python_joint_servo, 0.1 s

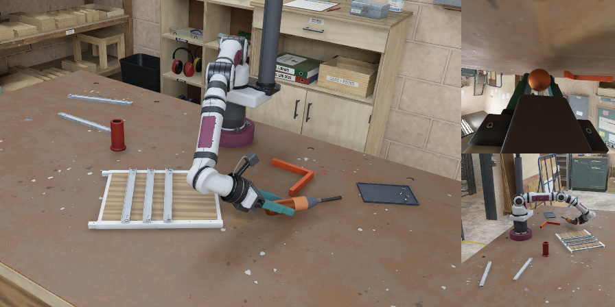R joints -25 82 48 15 111 7, 313 356 34, -71 54 -46, -60 -80 0, 37. Camera 1260 739 690, -77 -44 -46, -52 85 6
arm.servo_j([-0.437, 1.427, 0.840, 0.267, 1.941, 0.117])
arm.gripper.move(0.037)

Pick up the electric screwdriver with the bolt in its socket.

arm.servo_j([-0.434, 1.445, 0.822, 0.265, 1.949, 0.111])
arm.gripper.move(0.027)
